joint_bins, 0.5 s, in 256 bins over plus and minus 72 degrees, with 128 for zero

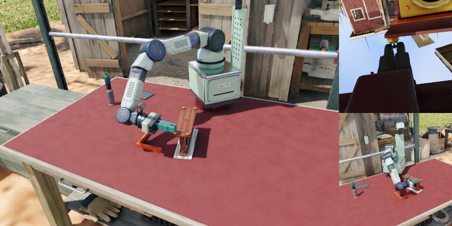R joints -16 82 22 62 50 89 41, 359 384 155, -77 63 -8, -64 -77 0, 6. Camera 602 1270 760, -22 -84 -50, -95 29 -7

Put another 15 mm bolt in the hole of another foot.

128 128 128 128 128 128 128 57
